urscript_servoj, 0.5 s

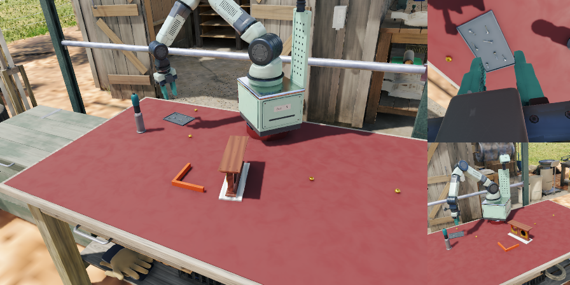R joints 49 44 34 108 -42 47 -99, 401 -236 174, -12 -8 -99, 94 32 -14, 38. Camera 602 1270 760, -22 -84 -50, -95 29 -7
servoj([0.8556, 0.7593, 0.5911, 1.8825, -0.7257, 0.8249, -1.7249])
rq_move(153)

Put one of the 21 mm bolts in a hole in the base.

servoj([0.9180, 0.9142, 0.4509, 1.9214, -1.0214, 0.6194, -1.9375])
rq_move(161)
